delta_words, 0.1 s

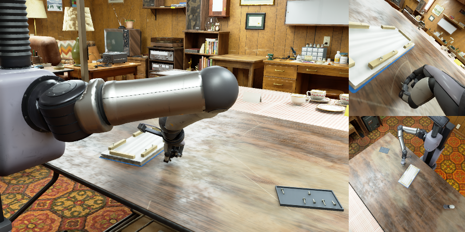R -14 432 983, -20 97 9, 39 0 92, 0, tips 15 33 90, 16 44 91, 5 37 59, -8 34 53. Base. Camera 438, 0 27 96, 100 -1 0

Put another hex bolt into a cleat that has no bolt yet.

R left 10 up 30 away 1 tipnear 4 tipright 8t500501500i500498500m500500501r500500500 B500500500
